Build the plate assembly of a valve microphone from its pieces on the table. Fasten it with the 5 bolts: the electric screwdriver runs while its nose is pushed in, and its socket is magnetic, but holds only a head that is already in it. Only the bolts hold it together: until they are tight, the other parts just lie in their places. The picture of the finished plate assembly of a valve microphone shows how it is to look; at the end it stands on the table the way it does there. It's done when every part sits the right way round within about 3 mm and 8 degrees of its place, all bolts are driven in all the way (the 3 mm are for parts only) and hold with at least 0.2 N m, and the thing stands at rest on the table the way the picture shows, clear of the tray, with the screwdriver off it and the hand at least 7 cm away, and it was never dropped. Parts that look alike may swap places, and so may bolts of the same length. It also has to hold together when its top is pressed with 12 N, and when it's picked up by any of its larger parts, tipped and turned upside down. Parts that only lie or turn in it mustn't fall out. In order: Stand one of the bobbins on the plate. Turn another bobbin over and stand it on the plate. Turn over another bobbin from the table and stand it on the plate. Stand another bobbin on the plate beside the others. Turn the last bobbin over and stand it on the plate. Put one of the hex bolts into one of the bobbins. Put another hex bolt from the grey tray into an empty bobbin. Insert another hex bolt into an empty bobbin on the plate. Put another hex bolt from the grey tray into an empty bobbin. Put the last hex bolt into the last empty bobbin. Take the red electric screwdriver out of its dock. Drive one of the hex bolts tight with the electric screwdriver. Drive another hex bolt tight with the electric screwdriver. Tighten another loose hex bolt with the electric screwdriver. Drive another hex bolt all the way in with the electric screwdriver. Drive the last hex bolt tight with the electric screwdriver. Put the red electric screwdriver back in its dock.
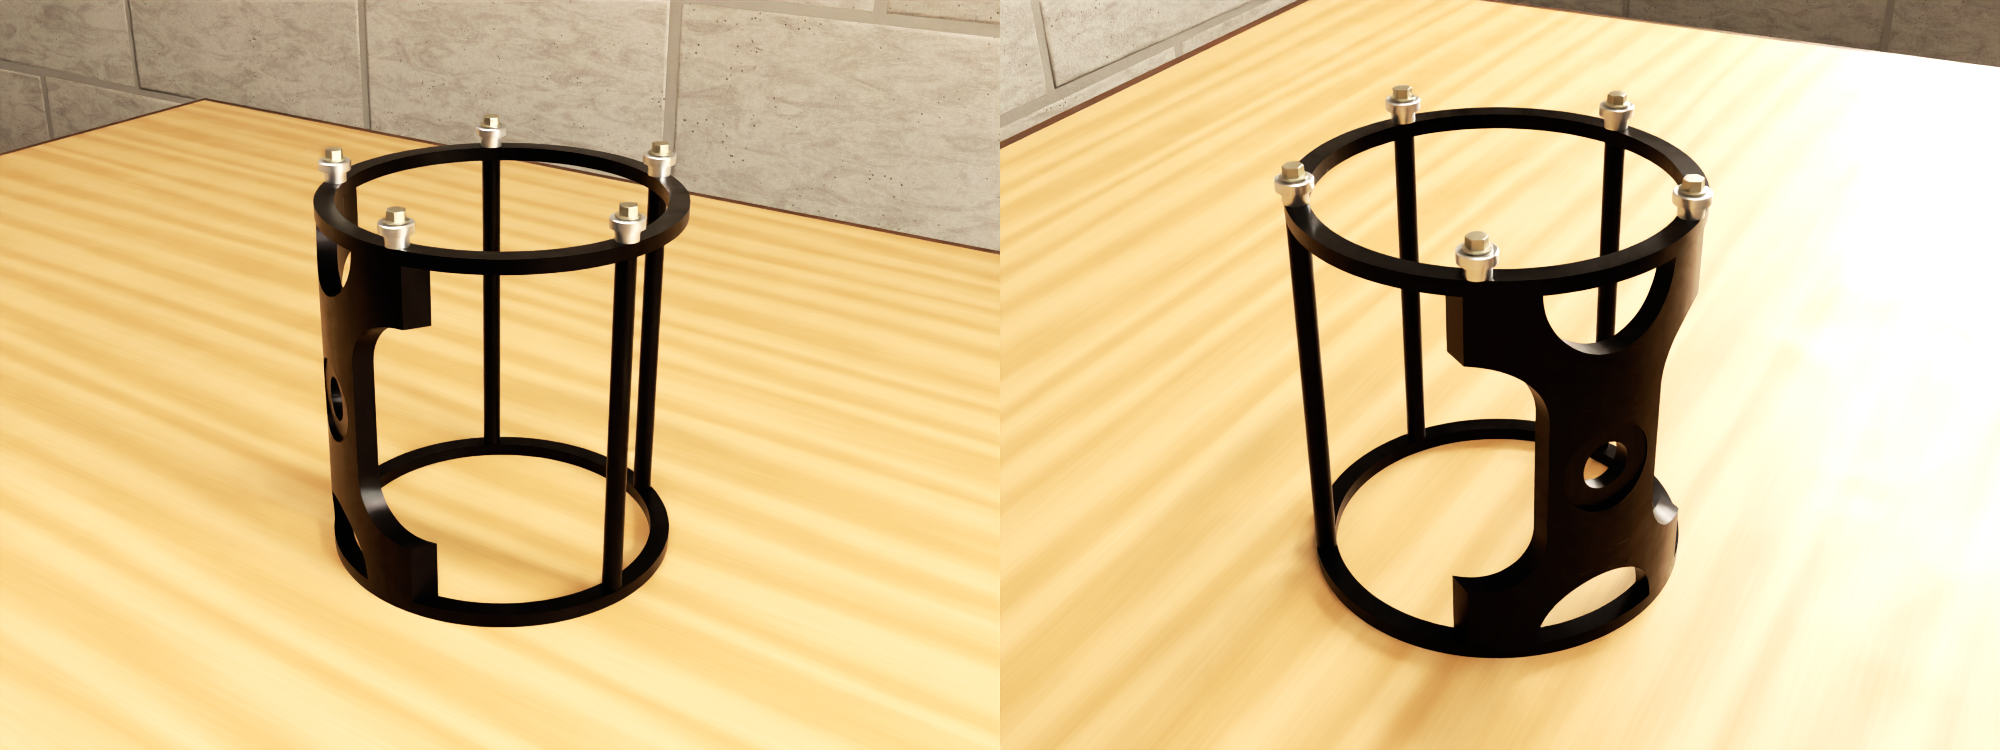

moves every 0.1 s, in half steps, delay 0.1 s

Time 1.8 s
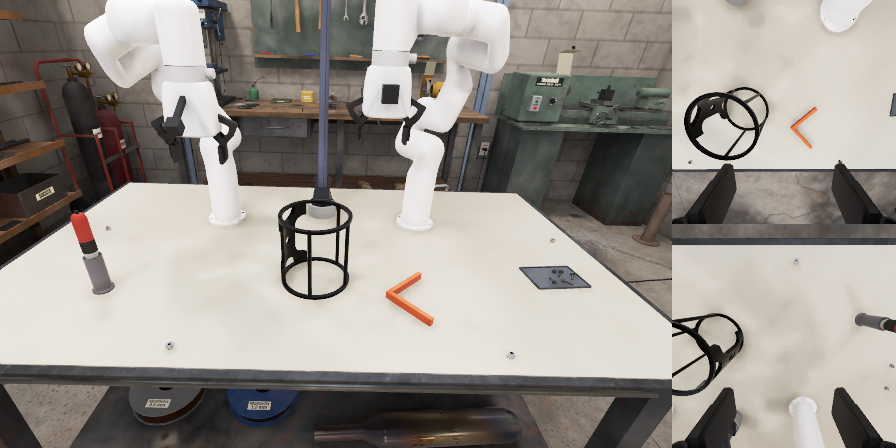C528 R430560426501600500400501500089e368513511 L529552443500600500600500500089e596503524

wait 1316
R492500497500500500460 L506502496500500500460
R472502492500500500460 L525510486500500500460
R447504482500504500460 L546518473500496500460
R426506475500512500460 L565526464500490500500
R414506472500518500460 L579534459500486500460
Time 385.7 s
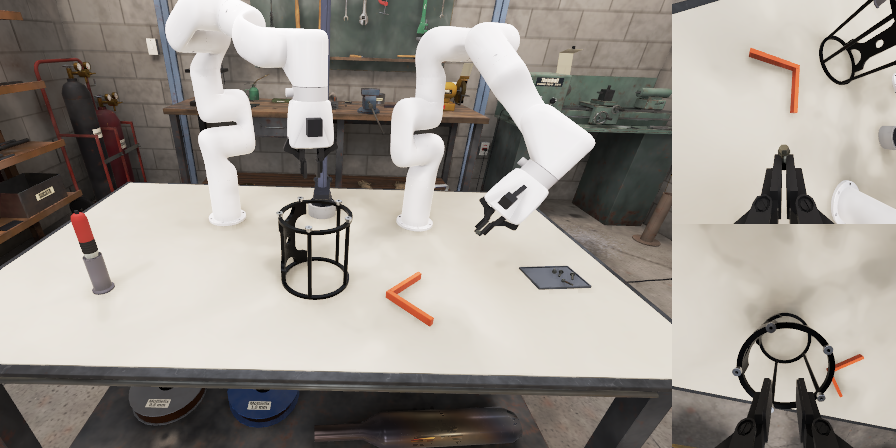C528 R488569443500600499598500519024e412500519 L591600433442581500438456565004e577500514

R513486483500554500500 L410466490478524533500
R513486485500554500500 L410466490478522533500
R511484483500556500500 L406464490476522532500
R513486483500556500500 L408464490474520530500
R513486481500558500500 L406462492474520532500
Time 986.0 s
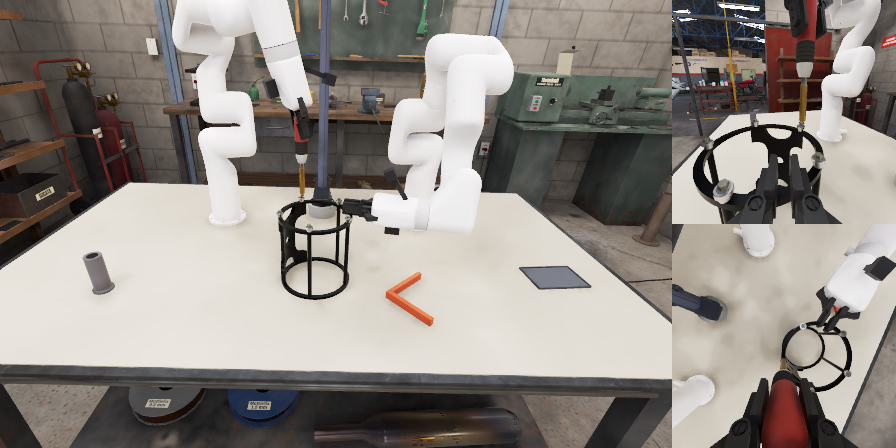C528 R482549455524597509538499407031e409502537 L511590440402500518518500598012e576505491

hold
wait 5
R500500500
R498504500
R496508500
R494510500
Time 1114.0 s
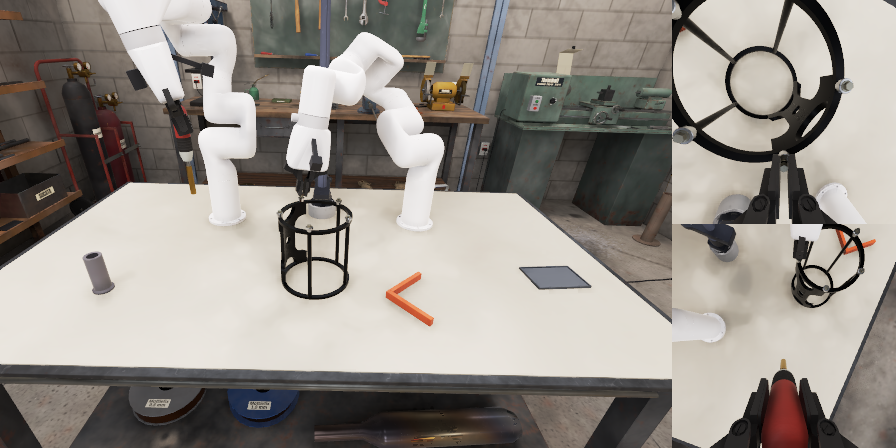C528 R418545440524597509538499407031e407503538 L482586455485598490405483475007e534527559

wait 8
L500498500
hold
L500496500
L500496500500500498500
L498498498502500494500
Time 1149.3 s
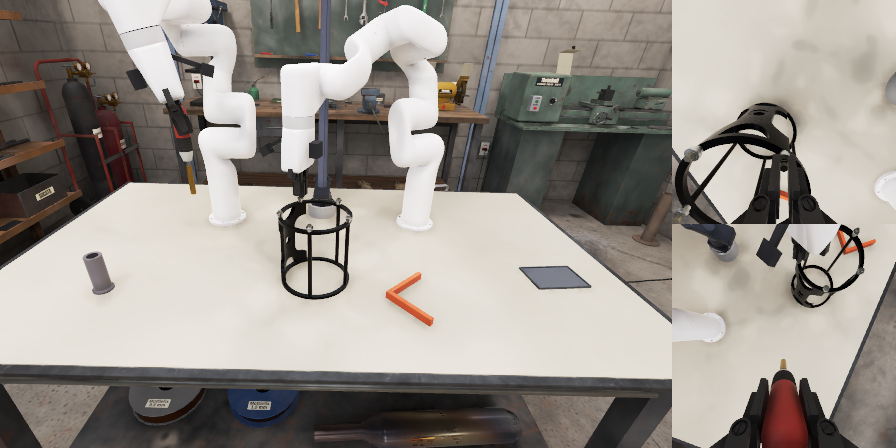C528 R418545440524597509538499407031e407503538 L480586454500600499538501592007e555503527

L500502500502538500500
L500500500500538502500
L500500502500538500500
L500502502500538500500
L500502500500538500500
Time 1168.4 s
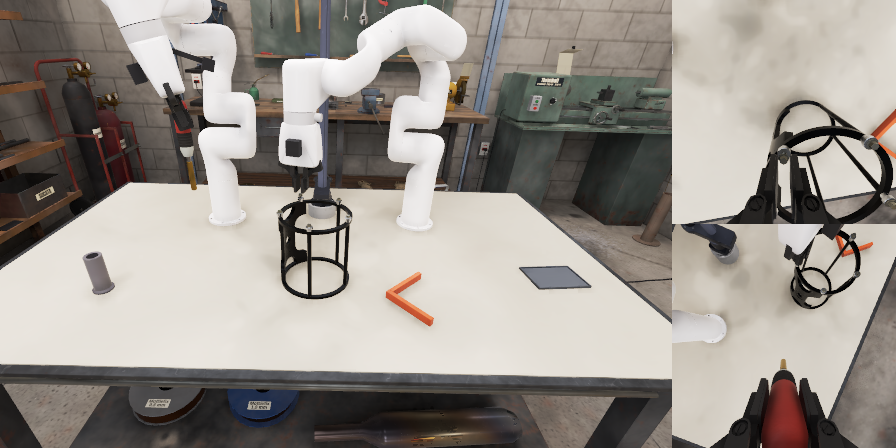C528 R420541440524597508538499407031e407502538 L480582454498600500597502476012e565501517

R585476520 L529470488510464531500
R597488523 L533478486513460537500
R595498523 L531488488517460537500
R599508523 L533492486521460540500
R597508523500500500500 L531496488523462538500
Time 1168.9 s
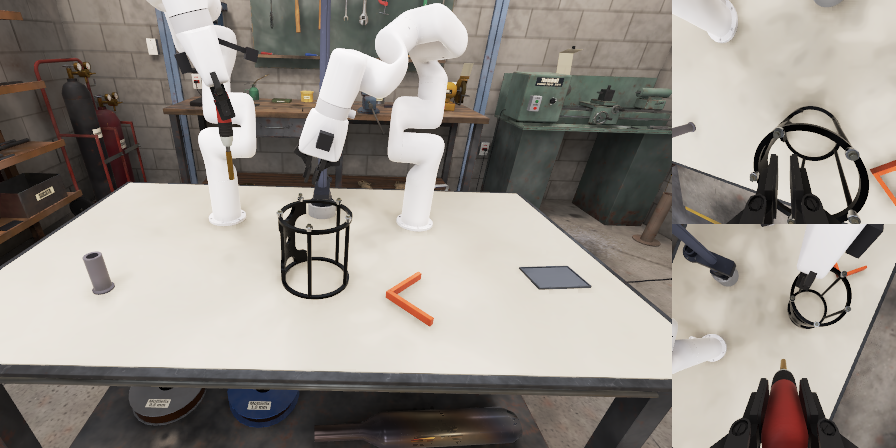C528 R443537446523597509538499407031e408503540 L488576451467594506594532511012e569501532

R599510523 L531498486526462536500
R597512521 L529500488530464536500
R595512521 L529502488532466536500
R587508520500500500500 L529502488534468534500
R569508517 L527500488536470535500
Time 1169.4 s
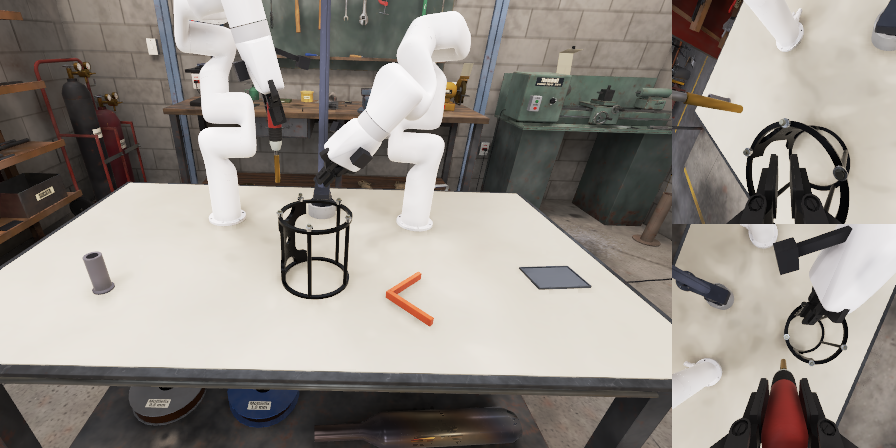C528 R470540452523597509538500408031e409503539 L496576447435575512568552552012e573502536

R553510512 L529502488540472535500
R538514509 L531504490540476533500
R520512505 L533502488542478533500
R506508502 L531504488544480533500
L531506488546484533500
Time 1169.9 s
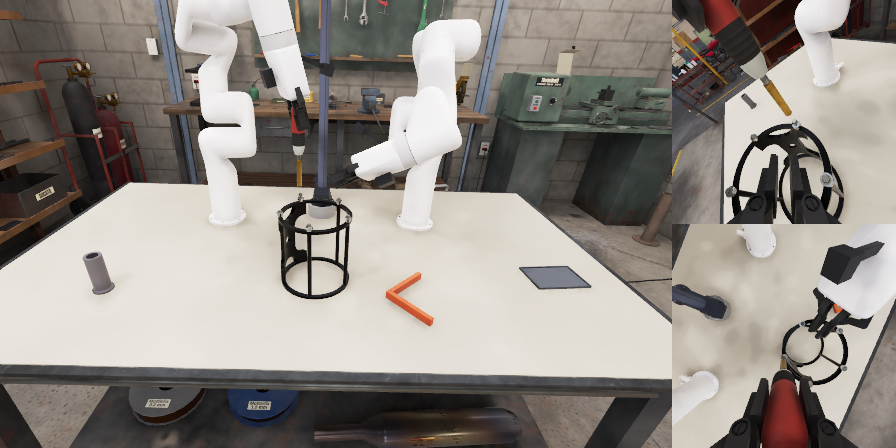C528 R481544455523597509538500407031e411502537 L504576444412544516536542584012e574501530

L531508486546488533500
L533512486546490531500
L533520486546494529500
R500498498 L525526488540496527500
L509536493529498520500
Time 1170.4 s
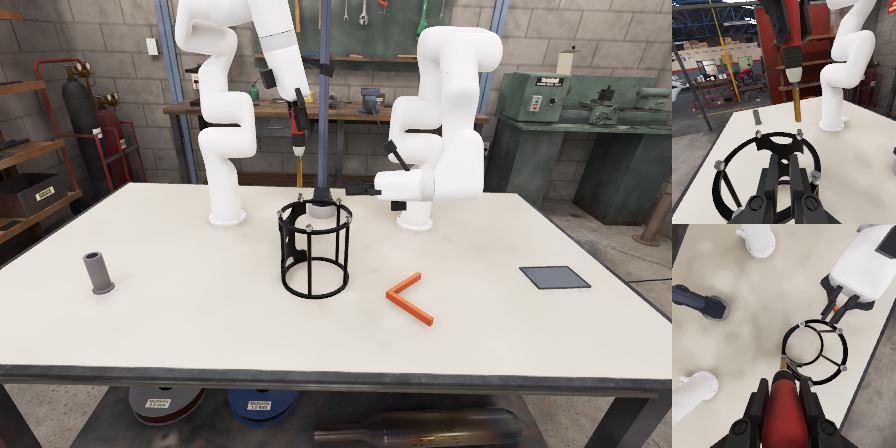C528 R481544455523597509538500407031e411502538 L513579440402510517518509598012e575500510

L494540498519500513500
L486534503
L484526503
L490512501
L498504500500500500500
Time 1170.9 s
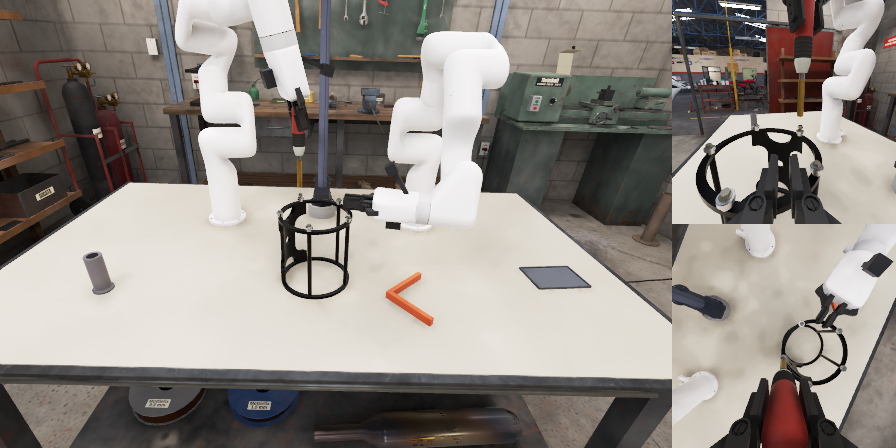C528 R481544455523597509538500407031e411502537 L511588440402500517517500598012e574504495

hold
hold
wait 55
L500502500
L500508500
L500510500
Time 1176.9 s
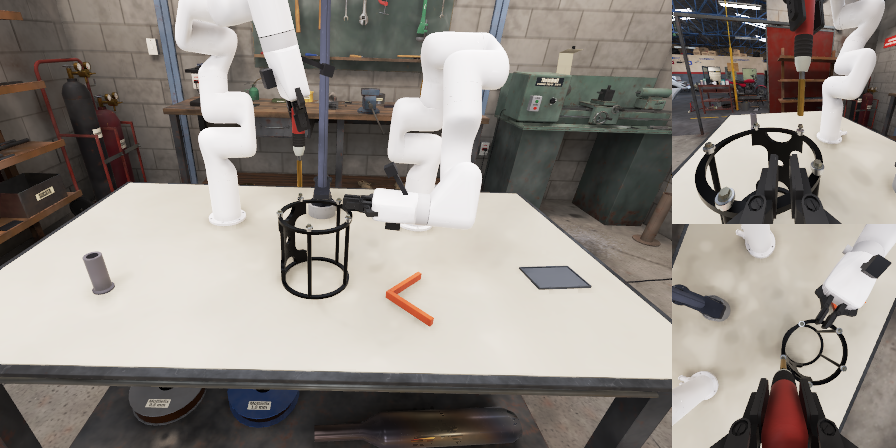C528 R481544455523597509538500407031e411502537 L511588440402500517517500598012e574504494

L500510500
L500510500
L500512502
L500510502
L500514502
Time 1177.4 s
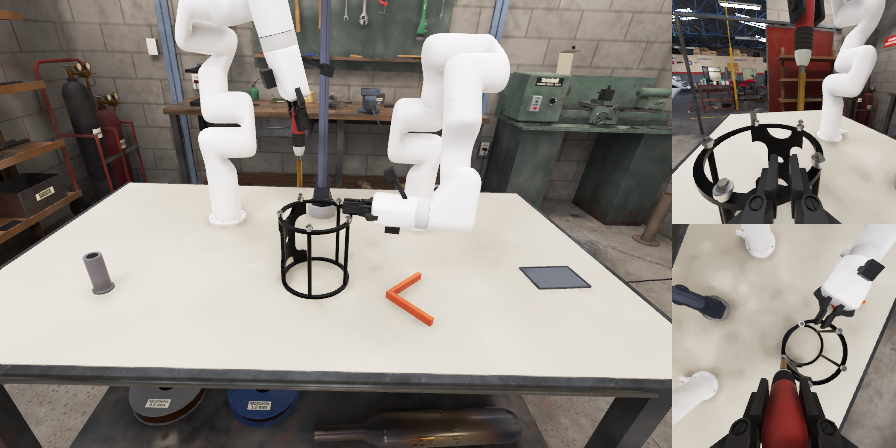C528 R481544455523597509538500407031e411502537 L511590440402500517517500598012e574505492

hold
L500512504
hold
L500510504
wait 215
R500502502
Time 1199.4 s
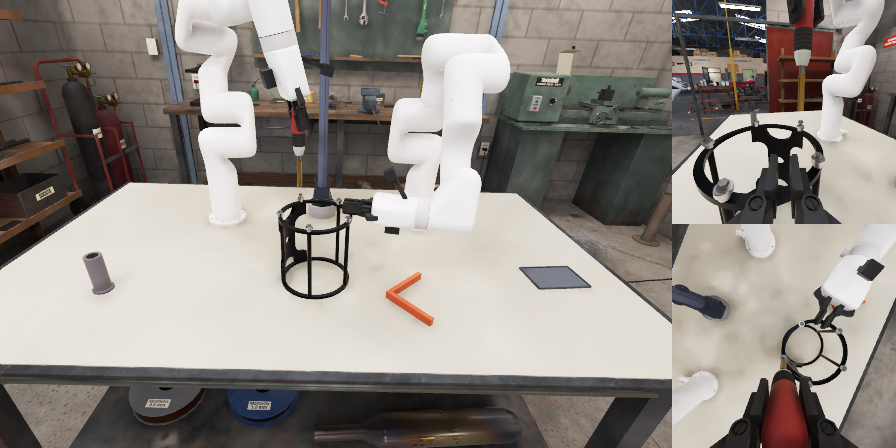C528 R481544455523597509538500407031e411502537 L511590440402500517517500598012e574505492

R502506502
R502508500
R500508500
R500508502
R502506502
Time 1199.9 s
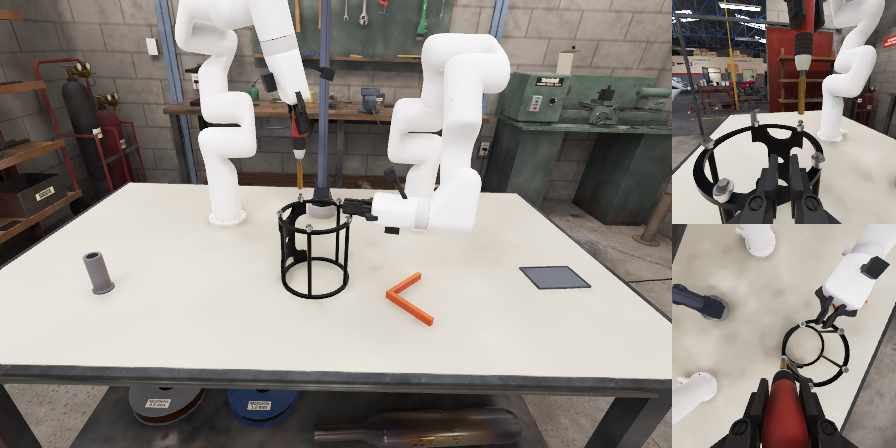C528 R481546455523597509538500407031e411502538 L511590440402500517517500598012e574505492

R502506500
R500506500
R498506500
R498504500
R500504500
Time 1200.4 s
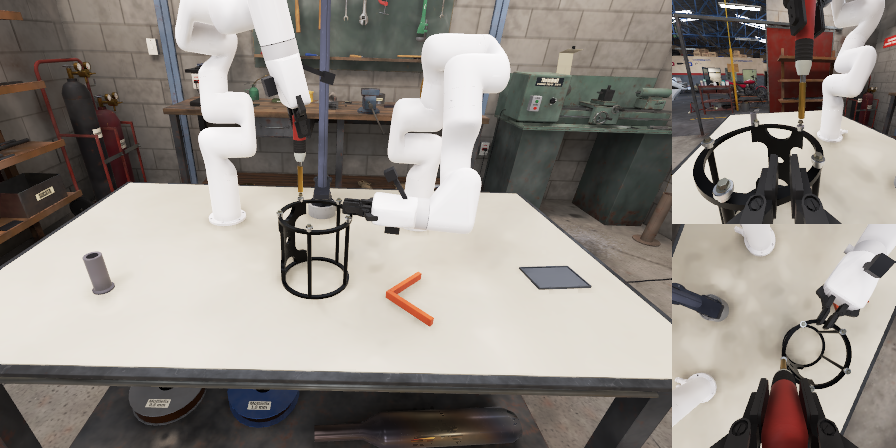C528 R481548455523597509538500407031e410502538 L511590440402500517517500598012e574505492

R500504498
R500504498
R500504500
R500506502
R500498500
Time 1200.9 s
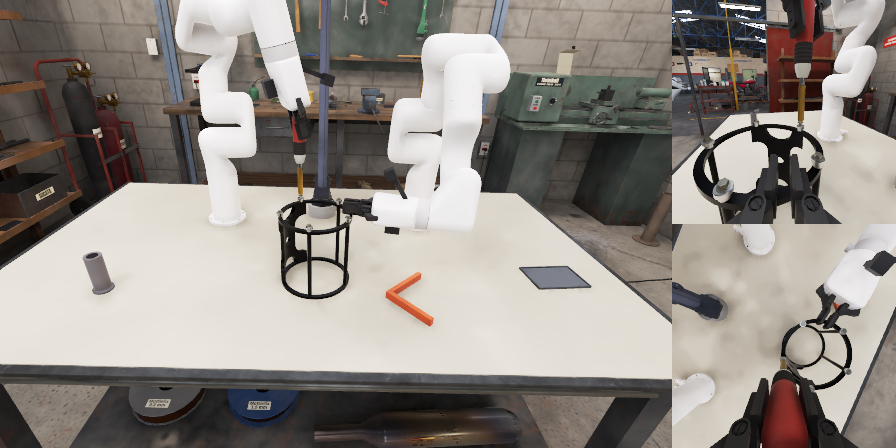C528 R481549455523597509538499407031e410503538 L511590440402500517517500598012e574505492

hold
hold
hold
hold
hold
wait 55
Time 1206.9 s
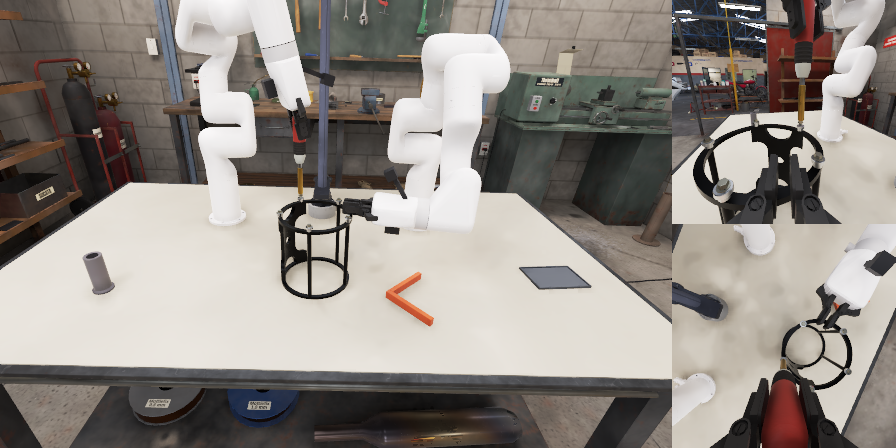C528 R481549455523597509538500407031e410502538 L511590440402500517517500598012e574505492

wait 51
R500502500
R500506500
R500510502
R498512502
hold
R498510502
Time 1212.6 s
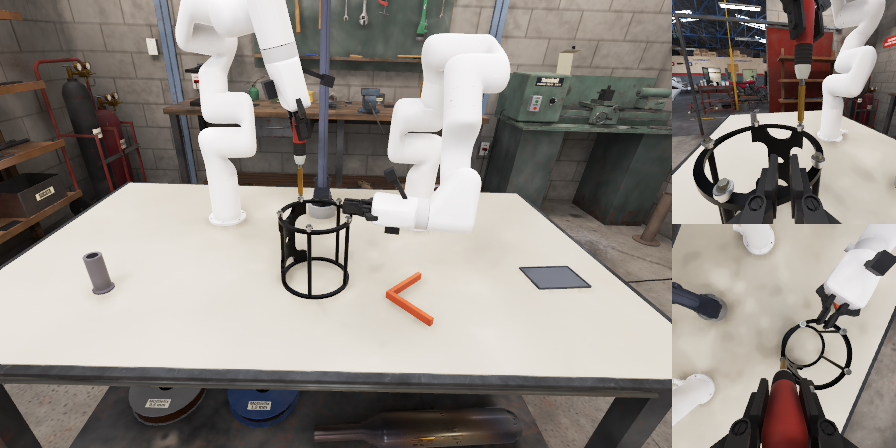C528 R481549455523597508538499407031e410503539 L511590440402500517517500598012e574505492

hold
R500512502500500502500
R500506502
hold
R498508500 L500512504
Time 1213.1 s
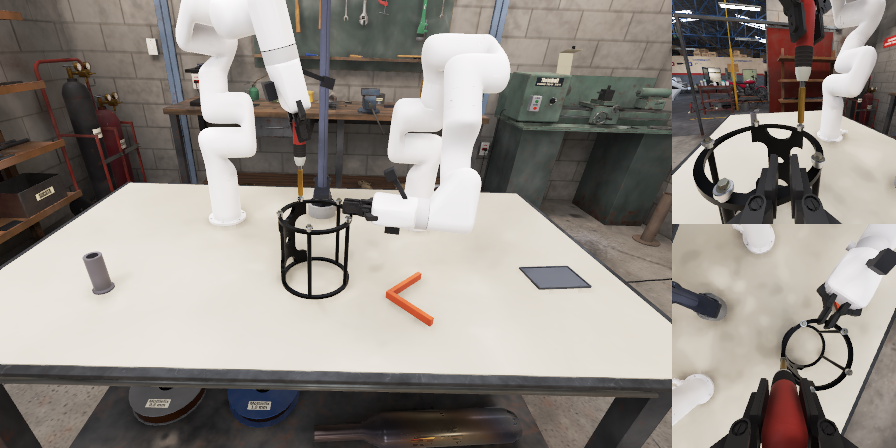C528 R481550455523597508538499408031e410503539 L511590440402500517517500598012e574505492

R498510502
hold
hold
R500510500 L500510504
hold
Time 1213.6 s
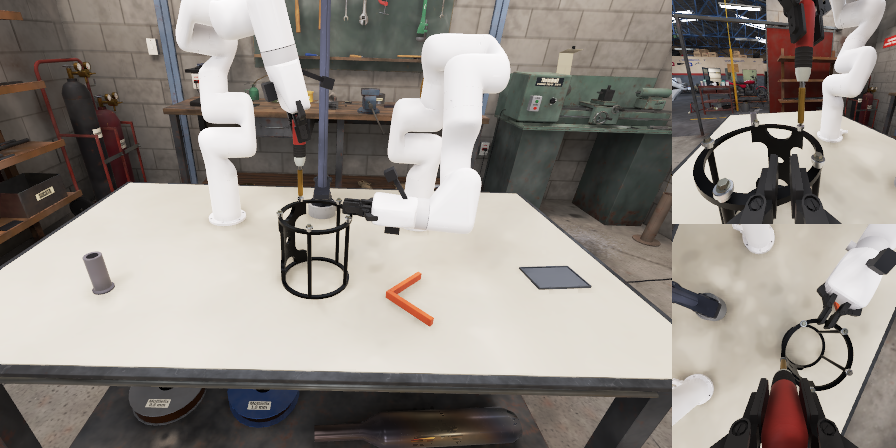C528 R481551455523597508538499408031e410503540 L511590440402499517517500598012e574505492

hold
hold
hold
hold
hold
